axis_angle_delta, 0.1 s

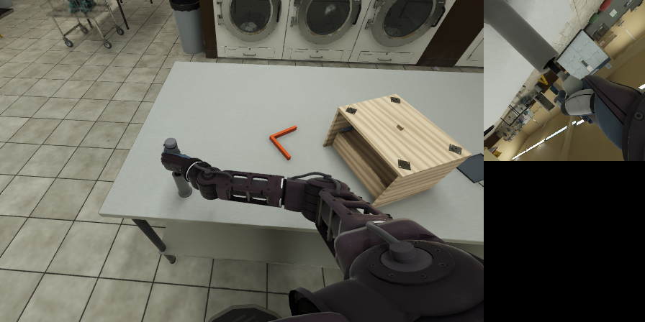R 619 -56 178, 96 -27 -7, 26 96 -14, 0, tips 30 53 86, 17 30 62, 5 31 63, -8 27 60, -18 28 59. Base. Head -26 51. Camera 119 -35 688, 56 -27 -78, -44 -90 0

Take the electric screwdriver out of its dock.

position: 0.1 0.0 3.6; rotation: 0.24 0.83 0.49 0.2; thumb: -0.1 0.5 -0.3; index: 0.0 0.9 -1.4; middle: -0.1 0.5 -1.6; ring: -0.1 0.8 -1.7; little: 0.0 0.7 -1.9
base: 0.0 0.0 0.0
head: 0.1 0.0
